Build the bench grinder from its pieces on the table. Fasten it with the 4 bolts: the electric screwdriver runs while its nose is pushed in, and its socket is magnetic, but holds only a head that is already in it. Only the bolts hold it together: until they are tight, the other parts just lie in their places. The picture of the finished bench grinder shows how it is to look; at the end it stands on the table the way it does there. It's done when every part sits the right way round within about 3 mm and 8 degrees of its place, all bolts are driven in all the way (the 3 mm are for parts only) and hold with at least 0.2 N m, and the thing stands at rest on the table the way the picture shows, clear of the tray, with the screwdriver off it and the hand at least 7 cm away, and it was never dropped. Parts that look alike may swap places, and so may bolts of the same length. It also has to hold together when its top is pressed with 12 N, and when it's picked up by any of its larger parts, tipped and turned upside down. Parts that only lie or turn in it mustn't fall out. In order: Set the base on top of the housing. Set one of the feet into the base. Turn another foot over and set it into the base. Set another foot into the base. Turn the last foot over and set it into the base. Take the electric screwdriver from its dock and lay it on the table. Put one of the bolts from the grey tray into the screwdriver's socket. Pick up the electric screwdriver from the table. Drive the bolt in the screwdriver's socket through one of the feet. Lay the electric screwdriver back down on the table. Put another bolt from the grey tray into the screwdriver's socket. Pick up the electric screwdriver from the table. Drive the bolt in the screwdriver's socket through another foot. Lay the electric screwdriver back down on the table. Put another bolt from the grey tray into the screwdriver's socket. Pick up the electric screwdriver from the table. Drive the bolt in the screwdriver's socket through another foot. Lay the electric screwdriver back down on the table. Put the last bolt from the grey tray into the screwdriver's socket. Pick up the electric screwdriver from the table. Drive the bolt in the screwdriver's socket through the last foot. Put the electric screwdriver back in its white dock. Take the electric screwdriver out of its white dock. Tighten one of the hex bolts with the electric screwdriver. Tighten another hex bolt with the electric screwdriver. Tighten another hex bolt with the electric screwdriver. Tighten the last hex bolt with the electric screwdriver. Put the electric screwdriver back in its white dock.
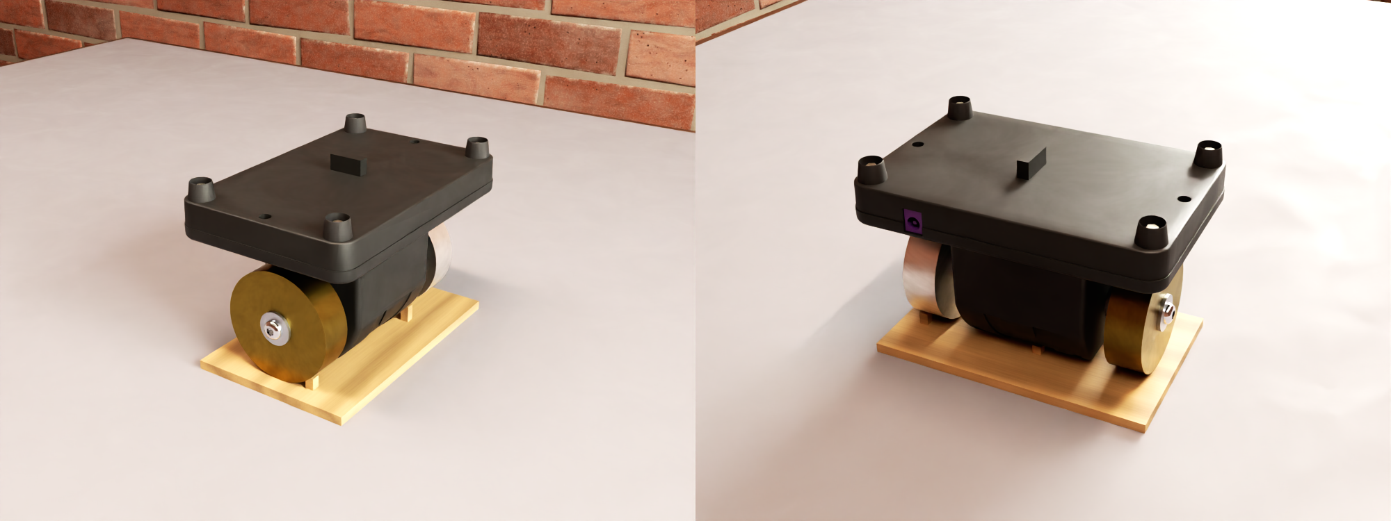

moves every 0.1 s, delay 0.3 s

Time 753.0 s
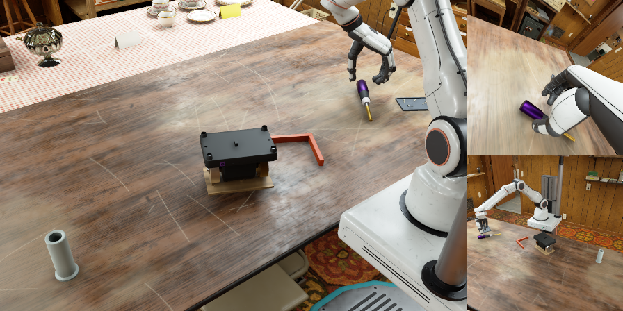C537 R611674593499600499600500495063t521517679i528620681m506584664r483591666l462599654e598570497

Rm501500493l501500487
Rr500500497l501500497
Rt500499500r500500498l501500497
Rl501500497
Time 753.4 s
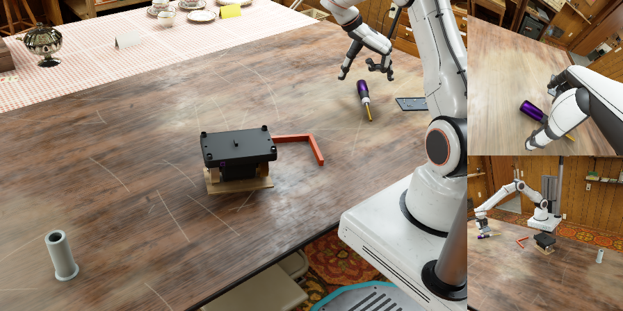C537 R611674593500600499600500495099t521485675i522649676m509562608r486557596l469555591e598570497

Rl501500497
Rl500500497
hold
hold
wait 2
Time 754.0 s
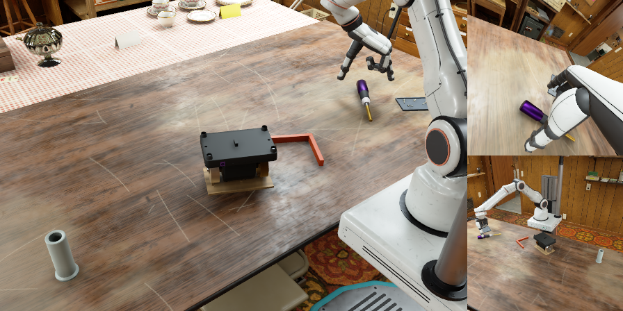C537 R611674593499600499600500495100t521484675i522649676m509562605r486557594l469555585e598570497

Rt500508502i500498501
R502499498501502500500t500513502i500492502
R503499497502505500500t500516501i500488502
R506500496502508500500t500511500i500490500
R510500495503511500500t500510499i500495498
R514500493504514500500t500511500
R516500492504515500500t500513500i500494499
